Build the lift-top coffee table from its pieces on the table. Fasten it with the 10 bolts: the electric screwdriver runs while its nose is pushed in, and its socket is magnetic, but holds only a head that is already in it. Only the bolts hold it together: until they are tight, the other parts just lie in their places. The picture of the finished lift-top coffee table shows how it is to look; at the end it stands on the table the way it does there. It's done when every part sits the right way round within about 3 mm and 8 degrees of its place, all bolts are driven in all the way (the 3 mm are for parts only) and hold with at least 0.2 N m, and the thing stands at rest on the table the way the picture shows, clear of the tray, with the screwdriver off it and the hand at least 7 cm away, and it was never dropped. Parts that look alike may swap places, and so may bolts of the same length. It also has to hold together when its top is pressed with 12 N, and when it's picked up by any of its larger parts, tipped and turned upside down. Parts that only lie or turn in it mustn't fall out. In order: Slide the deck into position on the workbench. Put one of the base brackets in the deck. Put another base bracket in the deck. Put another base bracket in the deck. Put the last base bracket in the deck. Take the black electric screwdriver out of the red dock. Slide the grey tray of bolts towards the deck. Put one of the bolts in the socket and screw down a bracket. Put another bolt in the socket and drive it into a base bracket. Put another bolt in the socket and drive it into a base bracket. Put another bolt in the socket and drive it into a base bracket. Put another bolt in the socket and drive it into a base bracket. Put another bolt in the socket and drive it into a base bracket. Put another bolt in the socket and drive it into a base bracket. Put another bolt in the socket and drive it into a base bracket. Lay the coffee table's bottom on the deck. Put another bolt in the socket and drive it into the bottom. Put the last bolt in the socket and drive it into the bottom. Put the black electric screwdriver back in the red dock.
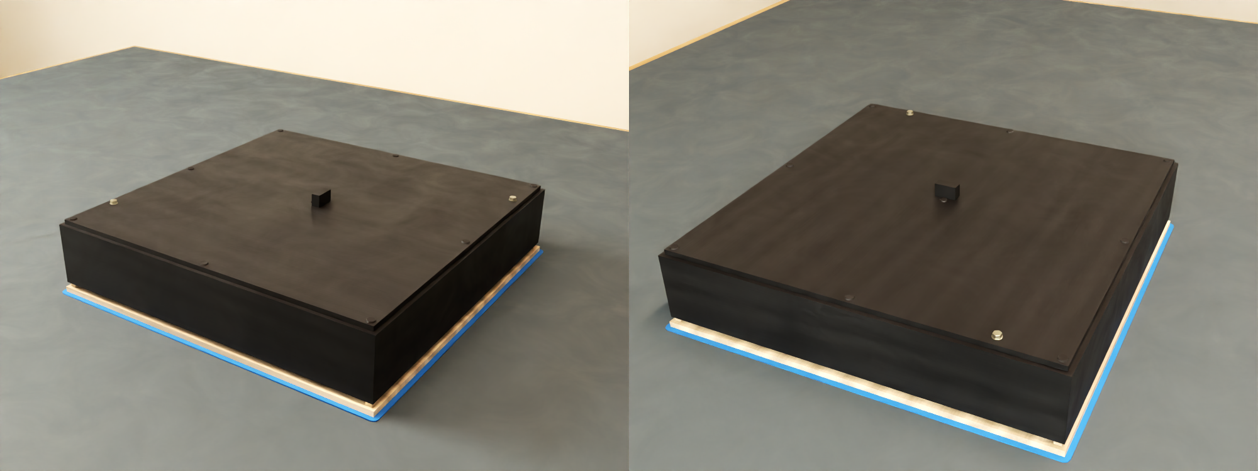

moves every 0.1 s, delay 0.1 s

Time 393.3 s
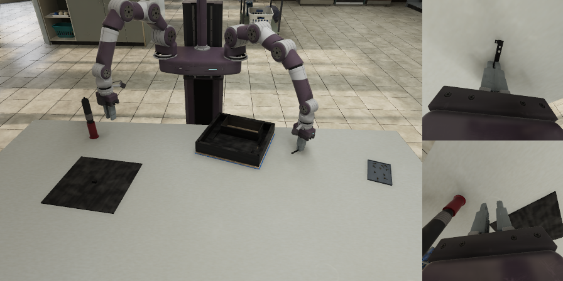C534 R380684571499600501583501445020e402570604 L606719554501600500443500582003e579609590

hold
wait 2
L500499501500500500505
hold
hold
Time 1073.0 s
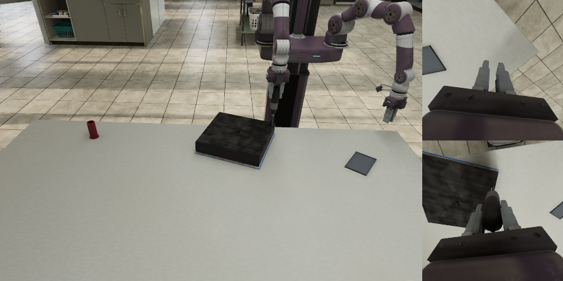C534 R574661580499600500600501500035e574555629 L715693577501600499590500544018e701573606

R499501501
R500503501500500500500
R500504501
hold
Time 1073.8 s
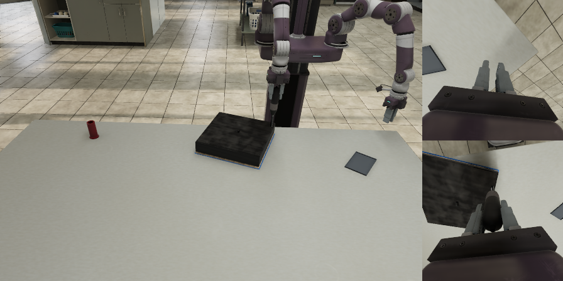C534 R574662580499600500600501500035e574556629 L715693577501600499590500544018e701573606

hold
hold
hold
hold
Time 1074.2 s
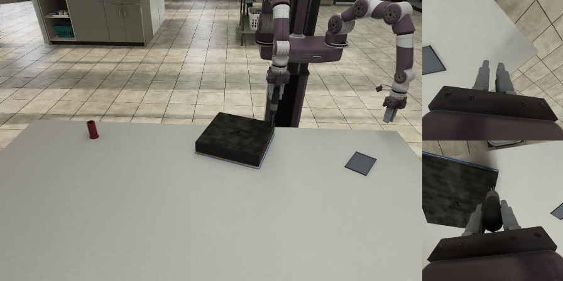C534 R574662580499600500600501500035e574556628 L715693577501600499590500544018e701573606

hold
R499503501
hold
hold
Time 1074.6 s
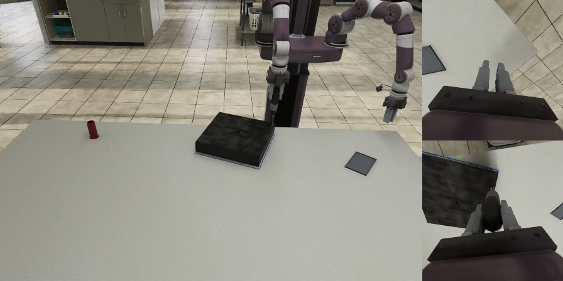C534 R574663580499600500600501500035e574556628 L715693577501600499590500544018e701573606

hold
hold
R499503502
hold
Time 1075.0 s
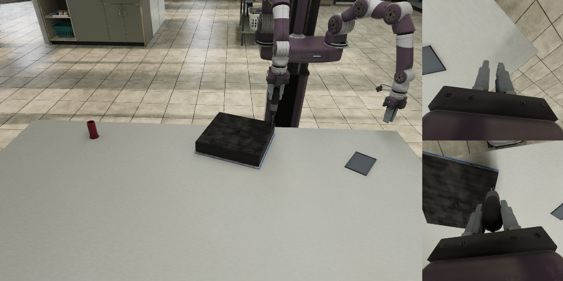C534 R574663580499600500600501500035e574556628 L715693577501600499590500544018e701573606

hold
hold
hold
R500503502
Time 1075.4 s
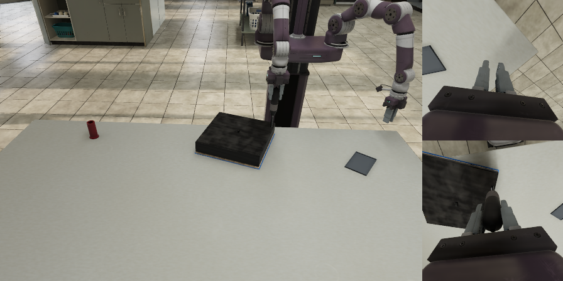C534 R574663580499600500600501500035e574556628 L715693577501600499590500544018e701573606

hold
R499503502
hold
hold
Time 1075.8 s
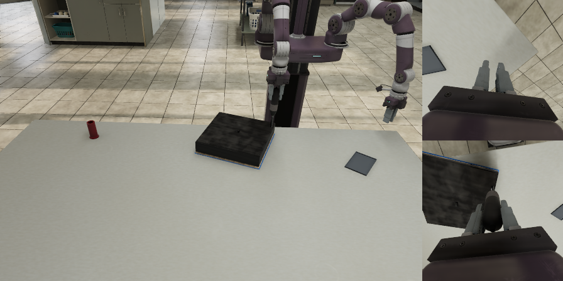C534 R574663580499600500600501500035e574556628 L715693577501600499590500544018e701573606

R499503501
hold
hold
hold
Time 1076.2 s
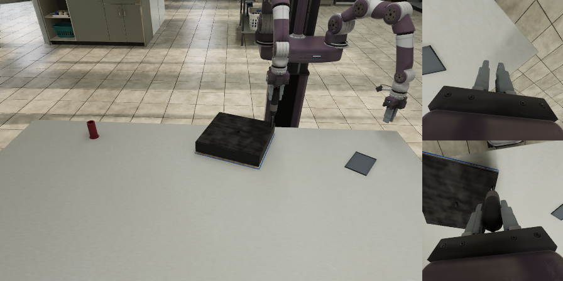C534 R574663580499600500600501500035e574556628 L715693577501600499590500544018e701573606

hold
hold
hold
hold
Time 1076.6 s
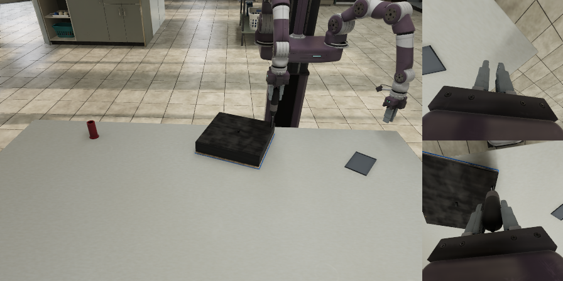C534 R574663580499600500600501500035e574556628 L715693577501600499590500544018e701573606

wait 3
R499501502
R499498502
R499495502
R499492502
R499484501
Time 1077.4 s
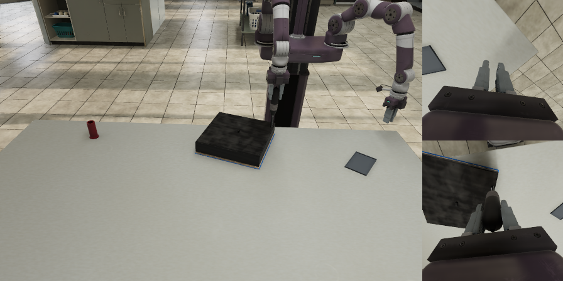C534 R574663580500600500600500500035e574556629 L715693576501600499590500544018e701573606

R500477501
R500477501
R500481501
R499488501
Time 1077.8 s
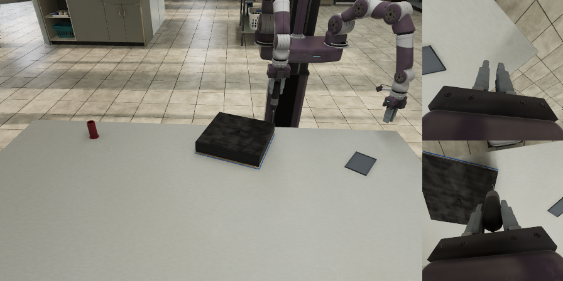C534 R574654580499600500600501500035e574551632 L715693577501600499590500544018e701573606

R499494501
hold
hold
hold
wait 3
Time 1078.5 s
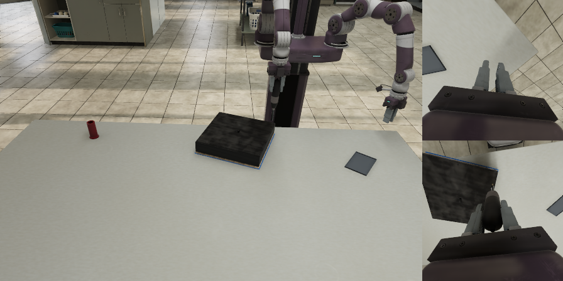C534 R574653580499600500600501500035e574550633 L715693577501600499590500544018e701573606

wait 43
R496498502500501500500 L499495501
R489498503500503500500 L499490501
R477497506500507500500 L499480501
R464497510500511500500 L499470501
R453497512500514500500 L499461501
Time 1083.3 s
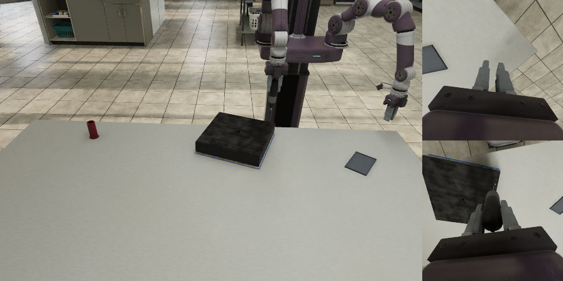C534 R569653581499600500600501495035e572550633 L715689577501600499590500544018e700570607

R447496513500516500500 L498457501
R445496514500517501500 L499463501
R446497514500517501500 L499475501
R446497513500516501500 L500487501
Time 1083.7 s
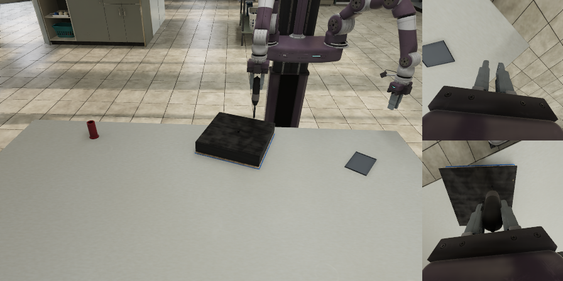C534 R549652586500600500596500473035e563549636 L715673577501600498590500544018e697558612

R446496513500516501500
R447496513500516501500
R447495514500516501500
R446495514500515501500
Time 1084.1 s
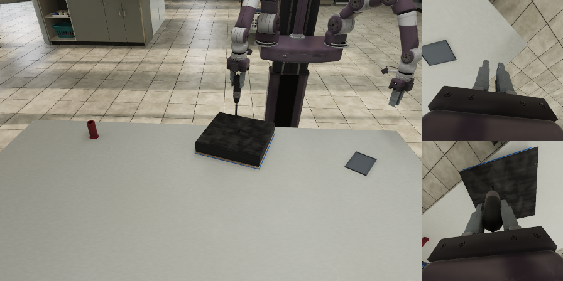C534 R527651591500600500587500452035e553550637 L715670576501600499590500544018e697556613

R445495513500515501500
R446495513500514501500
R446495513500513501500e470506499
R449496513500512501500
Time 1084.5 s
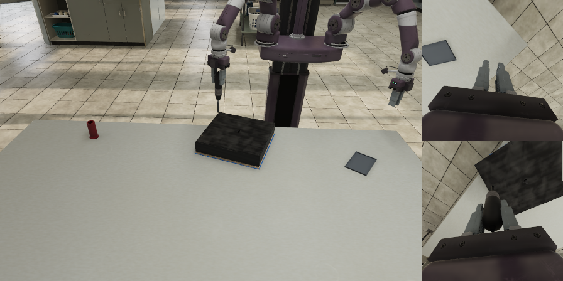C534 R505650596500600500575500434035e542552638 L715670577501600499590500544018e697556613

R451496512500511501500e470506498
R461497511500508501500 Le499504502
R473496507500505501500e482502499 L501499501500500500500
R487498505500503501500 Le498504503
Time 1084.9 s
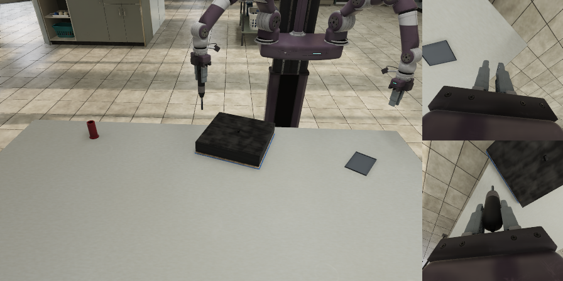C534 R485649601500600500564500424035e530555639 L715670576501600499590500544018e697555612

R494495501e494495498
Le499503501
Re498496498
L500501502
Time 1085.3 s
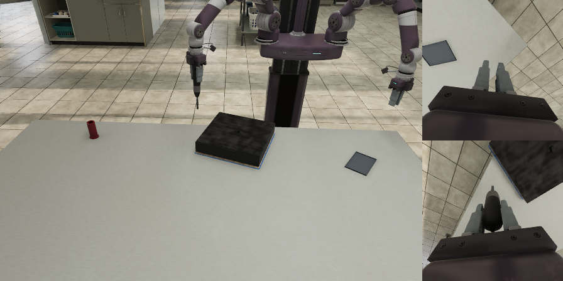C534 R481648601499600500562501422035e528555638 L715669576501600499590500544018e697555613

hold
hold
hold
hold
B500498500
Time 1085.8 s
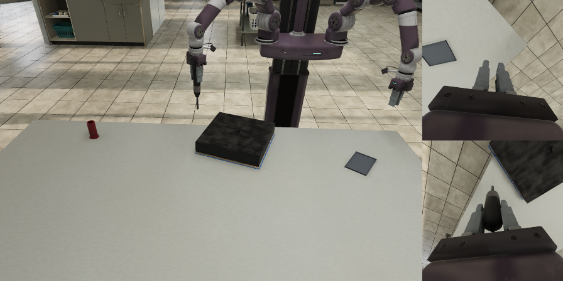C534 R481649602499600501562501422035e528555638 L715670577501600499590500544018e697555612

B502492500
B503484500
B505476500
R496500501500500499500 B506469500
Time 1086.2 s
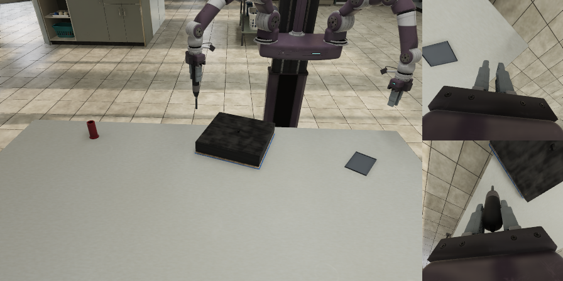C534 R478648601499600501562501422035e522555637 L711670576500600499590500544018e691555612

B508461500
B510454500
B511448500
B512442500
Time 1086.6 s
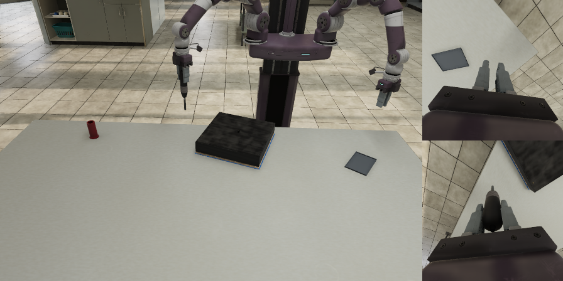C534 R463649599500600500562501422035e509555636 L696670574500600499590500544018e678555610

B513438500
B514433501
R499499501 B514431501
B515427500
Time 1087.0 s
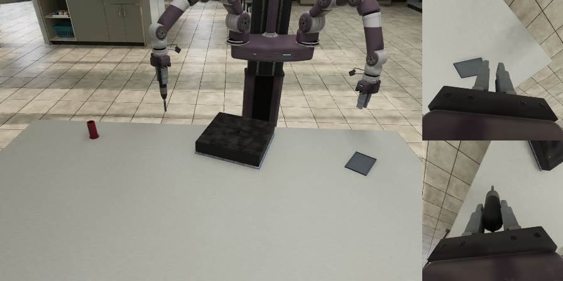C534 R434649595500600501563501422035e476555631 L667670570500600499590500544018e645555605

B515427500
B515426500
B515427500
B514430500
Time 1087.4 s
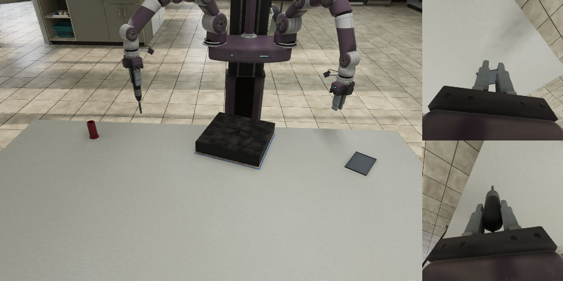C534 R406649591500600501563501422035e452555627 L640670566501600499590500544018e622555602

B514430500
B514434500
B513439500
B512444500
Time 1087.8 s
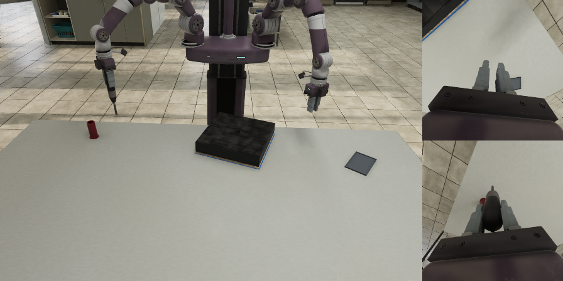C534 R377649587500600501563500422035e423555623 L611670562501600499590500544018e593555598

B510449500
B509456500
B508463500
B506470501
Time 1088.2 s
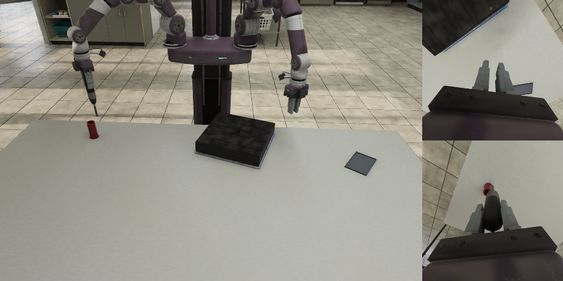C534 R355649584500600501563500422035e402555620 L589670559501600499590500544018e572555595

B504478500
B503486500
hold
hold
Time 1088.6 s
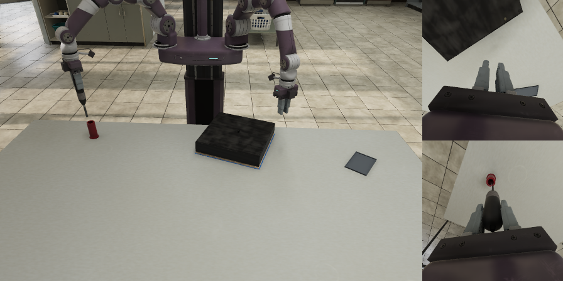C534 R345649582500600501563500422035e392555619 L579670557501600499590500544018e562555593

hold
hold
hold
hold
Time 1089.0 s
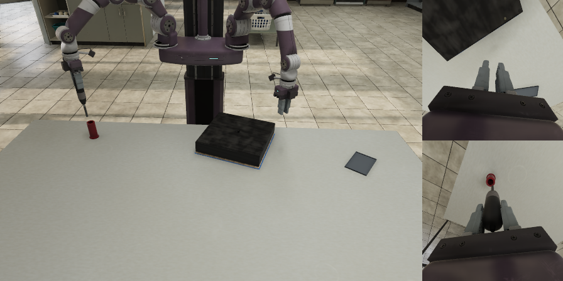C534 R346648582500600501563501422035e392555619 L580670558500600499590500544018e562555593

hold
hold
hold
hold
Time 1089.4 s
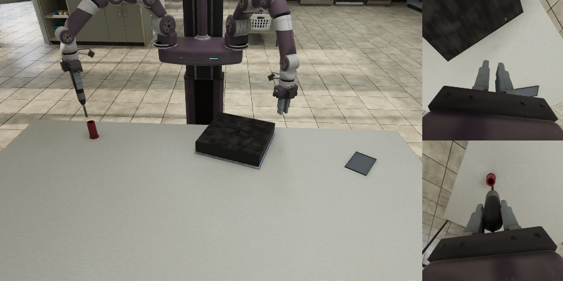C534 R346649582500600501563500422035e392555619 L579670557501600499590500544018e561555593

hold
hold
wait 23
R501498501
R502501503
